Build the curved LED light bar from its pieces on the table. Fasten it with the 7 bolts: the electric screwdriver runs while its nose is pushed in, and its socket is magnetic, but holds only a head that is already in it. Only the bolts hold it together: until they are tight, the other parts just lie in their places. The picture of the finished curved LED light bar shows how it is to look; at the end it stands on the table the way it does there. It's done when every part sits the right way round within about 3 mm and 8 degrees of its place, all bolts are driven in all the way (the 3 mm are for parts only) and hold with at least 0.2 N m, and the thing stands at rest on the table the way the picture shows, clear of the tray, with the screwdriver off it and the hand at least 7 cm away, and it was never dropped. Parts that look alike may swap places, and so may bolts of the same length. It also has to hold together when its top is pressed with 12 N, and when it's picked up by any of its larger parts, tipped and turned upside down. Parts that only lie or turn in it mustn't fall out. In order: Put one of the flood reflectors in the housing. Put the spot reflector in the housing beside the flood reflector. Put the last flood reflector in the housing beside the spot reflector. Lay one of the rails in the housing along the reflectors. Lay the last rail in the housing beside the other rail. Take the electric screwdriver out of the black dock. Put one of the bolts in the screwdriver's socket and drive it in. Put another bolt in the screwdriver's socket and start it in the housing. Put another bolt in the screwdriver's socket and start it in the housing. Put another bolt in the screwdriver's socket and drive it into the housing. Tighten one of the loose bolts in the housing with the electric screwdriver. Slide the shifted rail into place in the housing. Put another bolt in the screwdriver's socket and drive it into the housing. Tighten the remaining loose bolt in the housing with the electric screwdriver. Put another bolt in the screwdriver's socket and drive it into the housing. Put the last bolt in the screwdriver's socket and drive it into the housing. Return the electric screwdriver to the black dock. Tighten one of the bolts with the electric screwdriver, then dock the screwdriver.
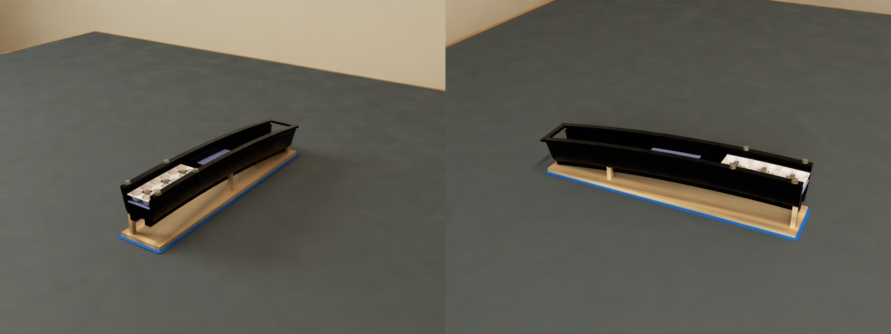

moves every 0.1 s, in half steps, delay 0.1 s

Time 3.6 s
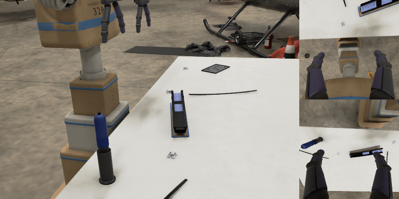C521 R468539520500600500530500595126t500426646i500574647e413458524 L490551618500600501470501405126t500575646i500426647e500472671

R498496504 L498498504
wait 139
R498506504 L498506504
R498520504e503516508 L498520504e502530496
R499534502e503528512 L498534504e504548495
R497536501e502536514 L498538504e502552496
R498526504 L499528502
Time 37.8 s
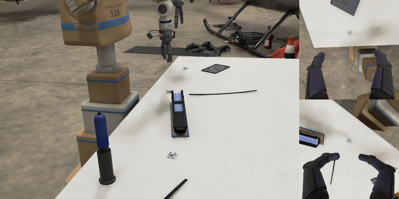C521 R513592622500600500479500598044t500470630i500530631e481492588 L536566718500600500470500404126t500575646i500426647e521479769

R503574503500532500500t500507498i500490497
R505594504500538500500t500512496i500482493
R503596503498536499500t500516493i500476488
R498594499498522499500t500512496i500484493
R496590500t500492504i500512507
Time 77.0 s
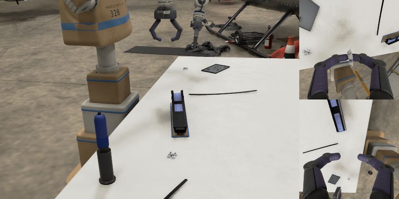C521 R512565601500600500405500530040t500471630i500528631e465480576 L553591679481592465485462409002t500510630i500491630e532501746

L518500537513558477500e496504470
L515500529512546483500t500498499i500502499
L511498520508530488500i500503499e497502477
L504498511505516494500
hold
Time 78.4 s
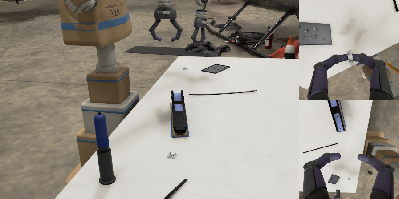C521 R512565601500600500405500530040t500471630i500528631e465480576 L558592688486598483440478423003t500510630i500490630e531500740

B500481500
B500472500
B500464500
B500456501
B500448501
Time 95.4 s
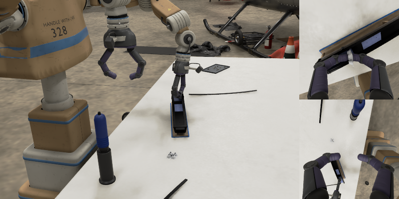C521 R475565480500600500404500529040t500471630i500528631e429480455 L521616568484597483462478410002t500510630i500491629e495519615

L495502498500466500500
L495502498498468499500
L496500498498472499500i500503499
L496500500500478500500
L494498499500486500500
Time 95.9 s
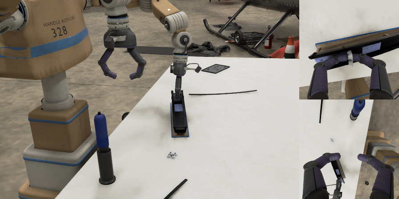C521 R475565480500600500404500529040t500471630i500528631e429480455 L520617567490597479490478403002t500510630i500491630e496522620

L496498500
Li500502500
hold
hold
Lt500499499i500501499
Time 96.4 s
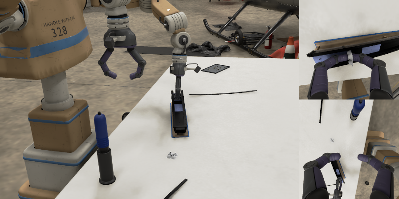C521 R475565480500600500404500529040t500471630i500528631e429480455 L520617567491597479493478403002t500510630i500491630e496522621

hold
Li500501500
Li500501500
Li500502499
hold
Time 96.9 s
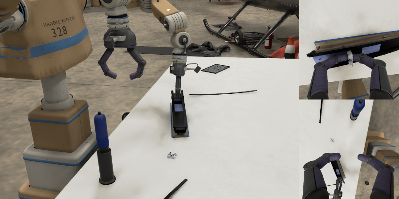C521 R475565480500600500404500529040t500471630i500528631e429480455 L520617567491597479493478403003t500510630i500490630e496522621

hold
hold
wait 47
Lt500499500i500501500
L498498504t500501500i500499500
L499498508t500503500i500497500
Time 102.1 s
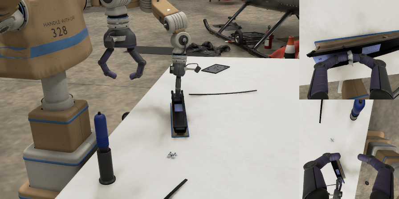C521 R475565480500600500404500529040t500471630i500528631e429480455 L520617567491597479493478403003t500510630i500491630e496522621

L499498513t500502500i500498500
L498496514t500502500
L499496513t500504500i500496500
L498496510t500510500i500490500
L498498510t500506500i500493500
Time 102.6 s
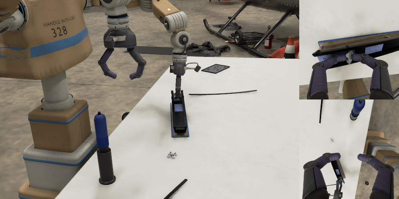C521 R475565480500600500404500529040t500471630i500528631e429480455 L521617569491597479493478403012t500515630i500487630e496522623

L498498510t500508500i500491500
L496498509t500502500i500497500
L497496507t500505501i500495501
Lt500503500
Li500497500
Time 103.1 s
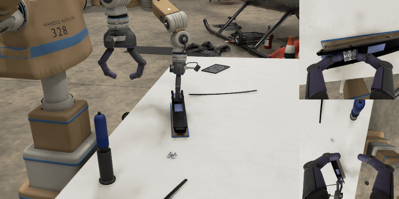C521 R475565480500600500404500529040t500471630i500528631e429480455 L521617571491597479492478403032t500525631i500476631e497521625

hold
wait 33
L496494498
L495490496
L495492496
L497498497
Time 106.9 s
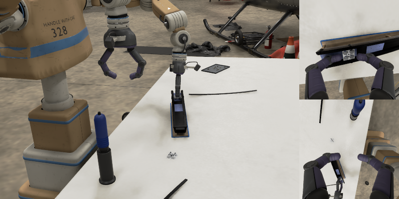C521 R475565480500600500404500529040t500471630i500528631e429480455 L520616570491597479493478403034t500526630i500475630e497521625

L498500495
L497498492
L497496492500498500500
L498494495
L497494497
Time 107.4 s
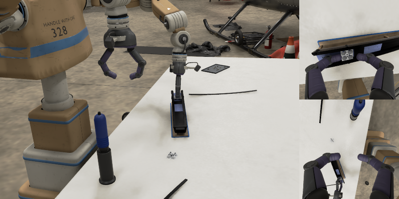C521 R475565480500600500404500529040t500471630i500528631e429480455 L520616568491597479493478403034t500526630i500475630e496521623

L496492498
L498494499
hold
L497498501
hold
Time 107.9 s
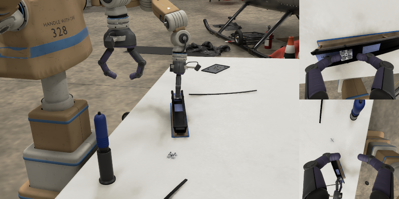C521 R475565480500600500404500529040t500471630i500528631e429480455 L520616568491597479493478403035t500526630i500474630e496521622

hold
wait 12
Li500501501
hold
hold
Li500501500
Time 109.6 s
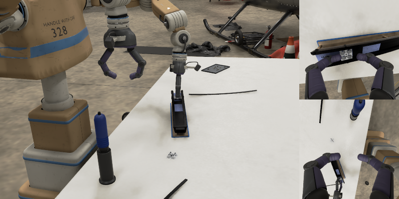C521 R475565480500600500404500529040t500471630i500528631e429480455 L520616568491597479493478403035t500526630i500474631e496521622

hold
hold
Li500501499
hold
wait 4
L498498504
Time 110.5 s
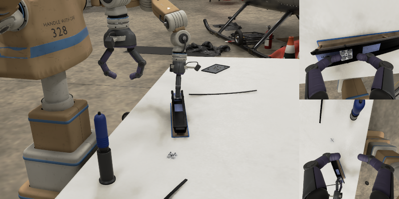C521 R475565480500600500404500529040t500471630i500528631e429480455 L520616568491597479493478403035t500526630i500475631e496521622

L499498506
L499498506500502500500
L497498503
Li500499500
L497500501
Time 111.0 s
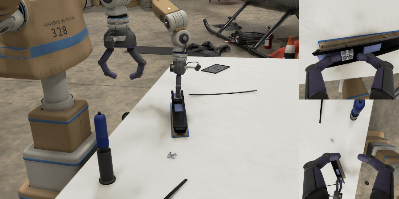C521 R475565480500600500404500529040t500471630i500528631e429480455 L521616568491597479493478403034t500526630i500475630e496521623

hold
L497500503
hold
L497498501
L498496499
L496494498
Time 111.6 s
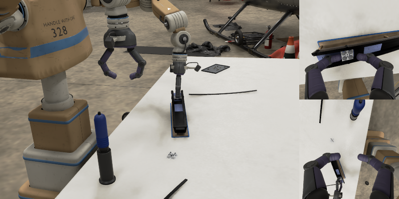C521 R475565480500600500404500529040t500471630i500528631e429480455 L521616568491597479493478403035t500526630i500474630e496521623

hold
hold
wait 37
L496496505
hold
L497494503
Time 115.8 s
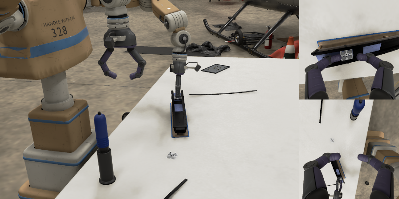C521 R475565480500600500404500529040t500471630i500528631e429480455 L520616568491597479492478403035t500526630i500474630e496521623

L496496498
L498498499
L497500501
L497502503
L497502501
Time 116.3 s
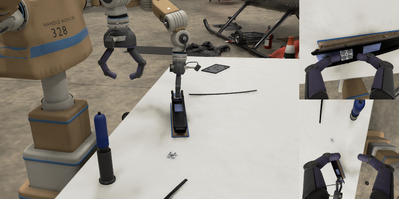C521 R475565480500600500404500529040t500471630i500528631e429480455 L520616568491597479492478403035t500526630i500474630e496521623

hold
L497496501
L498494499i500501500
L498494499
hold
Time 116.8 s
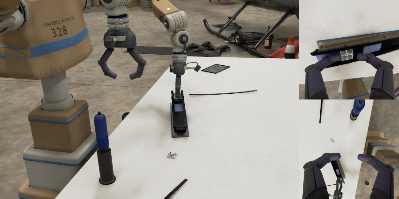C521 R475565480500600500404500529040t500471630i500528631e429480455 L520616568491597479493478403035t500526630i500474630e496521622

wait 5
Li500502500
hold
hold
hold
hold
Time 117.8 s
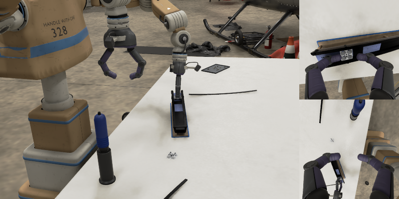C521 R475565480500600500404500529040t500471630i500528631e429480455 L520616568491597479493478403035t500526630i500474631e496521622

hold
hold
Li500499500
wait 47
L498498499498498499500
hold
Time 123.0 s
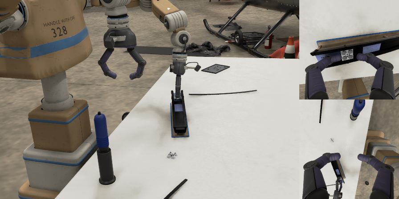C521 R475565480500600500404500529040t500471630i500528631e429480455 L520616568491597479493478403035t500526630i500475631e496521622

L496498500
hold
hold
L497496503
L498492505
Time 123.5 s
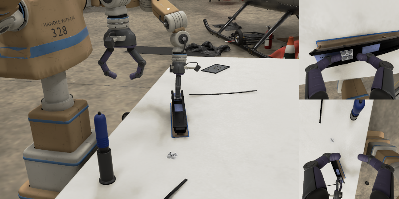C521 R475565480500600500404500529040t500471630i500528631e429480455 L520616567491597478493477403035t500526630i500475631e496521623

L498484504
L497474501
L496462498
L496452500
L497448503
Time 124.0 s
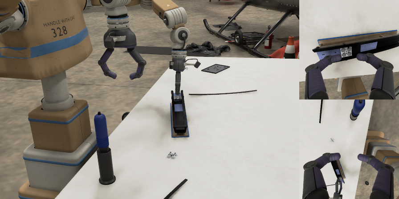C521 R475565480500600500404500529040t500471630i500528631e429480455 L520612567491597478493477403035t500526630i500475631e497518624

L497450501
L497470501
L497486501
hold
hold
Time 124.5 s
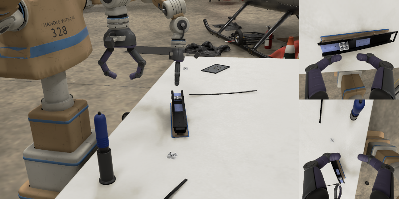C521 R475565480500600500404500529040t500471630i500528631e429480455 L520603567491597478493477403035t500526630i500475631e497513626

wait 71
R497498501500502500500 L497496503
R493498497500510500500 L496488509503500499500
R486498492500522500500i500501500 L495474515505500498500
R476498480500542500500 L494454528508500497500
R469498471500560500500t500499500e472500479 L491436540511500496500
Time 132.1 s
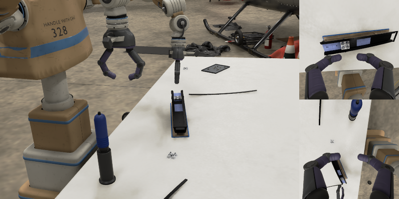C521 R474565480500600500407500537040t500471630i500528631e428480454 L520601569492598480493479402035t500526630i500474631e497511626

R462498463500574500500 L489424548513500495500
R458498461500580500500 L489416554515500496500
R458496461500580500500e467508467 L492414556515500496500
R460498462500580500500i500501500e465502475 L494416557515500496500e479432512
R460498462499582502500 L494420557515500496500e472428509
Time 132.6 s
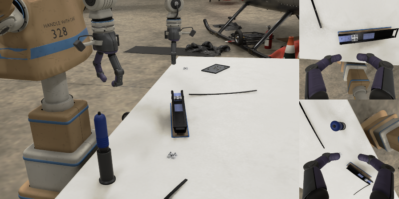C521 R466565470501600500447500585042t500471630i500529631e418481446 L518582581497599490492490401035t500526630i500474631e494497634

R457500463499580502500t500499500 L492426551515500496500e470432504
R459498464500578500500e463500481 L494442537
R464498468500572500500 L496460523507500499500
R473498477500554500500 L498482514
R484498486499532502500
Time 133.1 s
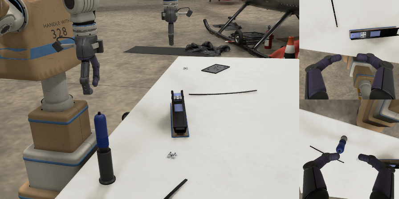C521 R456565461500600500515500599043t500470630i500529631e407482439 L518566592500600499492499400035t500526630i500474631e488483638

R492496494499516502500
hold
hold
hold
hold
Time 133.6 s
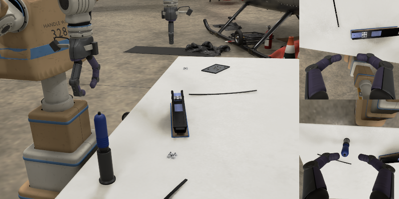C521 R454565458499600500530500596043t500470630i500529631e405483438 L518565592500600500492500400035t500526630i500474631e488483637

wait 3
B501505507
B503514520
B504526536
B506537552
B507545563
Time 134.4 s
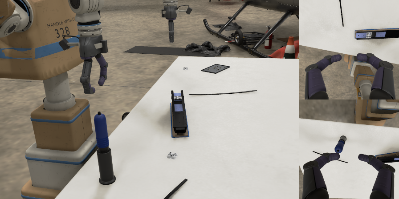C521 R462566466500600500524500597043t500470630i500529631e415483444 L518565603500600501497501400035t500526630i500474631e486483647

B507549569
B507551572
B507549569
B507545562
B506536550
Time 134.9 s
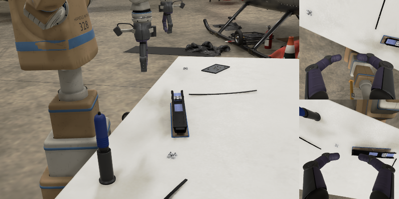C521 R494565508499600500500500600043t500470630i500529631e453483474 L516566655500600500522500402035t500526630i500474631e474482689

B504525535
B502512517
hold
hold
hold
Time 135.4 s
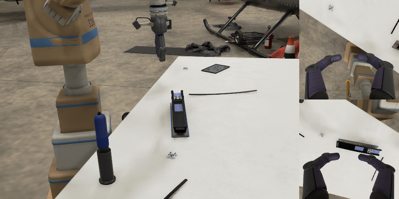C521 R504565529499600499490501599043t500470630i500529631e467483490 L510565677500600500532500405035t500526630i500474631e465482706

hold
hold
hold
hold
hold
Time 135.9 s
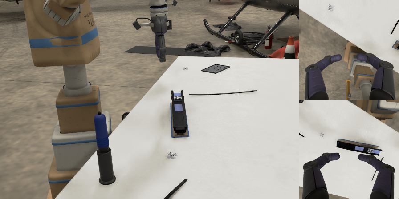C521 R504565529499600500490500599043t500470630i500529631e467483491 L510566677500600500532500405035t500526630i500474631e465483706

hold
hold
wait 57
R500504496500504500500
R507526479500518500500
R514548465500530500500
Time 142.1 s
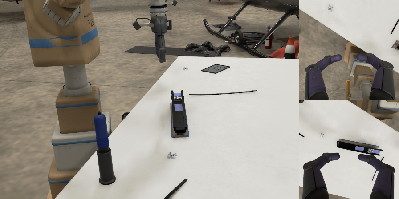C521 R504566528499600500491500600043t500470630i500529631e467483490 L510565677500600500532500405035t500526630i500474631e466483706

R519560454500536500500
R520560452499536497500
R519560454499536497500
R518558455499536497500
R520560456499536497500
